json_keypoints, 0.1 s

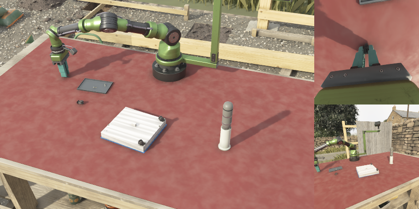R 203 -474 20, -1 9 -100, 99 16 0, 16. Camera 1655 613 1116, -74 -31 -60, -37 93 -2
{"arm": {"points": [204.5, -484.8, 139.9, 185.4, -477.2, 20.3, 220.8, -471.5, 20.4]}}

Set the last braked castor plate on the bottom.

{"arm": {"points": [204.5, -484.7, 144.9, 193.2, -475.9, 25.4, 213.0, -472.8, 25.4]}}
